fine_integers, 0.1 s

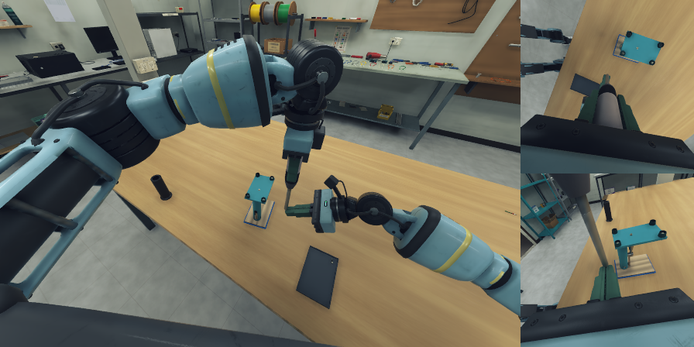R 477 -48 164, 16 88 -45, 98 -18 0, 0. L 480 -35 325, 0 0 -100, 99 -15 0, 32. Base. Camera 175 9 601, 72 8 -69, 11 -99 0
47746,-4782,16446,-17093,-14252,-10487,46,47982,-3499,32547,-23841,-20444,-20,3199,0,0,0

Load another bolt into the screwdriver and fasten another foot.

47730,-4743,16446,-17091,-14246,-10493,0,47962,-3515,32607,-23866,-20463,25,2214,0,-1,0
